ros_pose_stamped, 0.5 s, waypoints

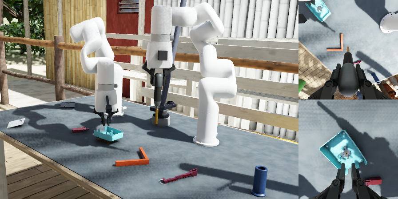R 394 -18 100, -2 -2 -100, 84 -55 -1, 15. L 371 270 328, 0 0 -100, -82 58 0, 35. Camera 1287 1016 518, -74 -64 -22, -66 75 4
right_pose: {position: {x: 0.3939, y: -0.0176, z: 0.0998}, orientation: {x: 0.880, y: 0.475, z: -0.015, w: 0.003}}
right_gripper: {position: 0.0145}
left_pose: {position: {x: 0.3706, y: 0.2698, z: 0.3280}, orientation: {x: 0.461, y: -0.888, z: 0.000, w: 0.002}}
left_gripper: {position: 0.0347}

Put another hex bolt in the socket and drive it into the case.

right_pose: {position: {x: 0.3608, y: -0.1222, z: 0.1060}, orientation: {x: 0.898, y: 0.438, z: -0.036, w: 0.007}}
right_gripper: {position: 0.0110}
left_pose: {position: {x: 0.3705, y: 0.2698, z: 0.3291}, orientation: {x: 0.461, y: -0.888, z: 0.000, w: 0.001}}
left_gripper: {position: 0.0000}
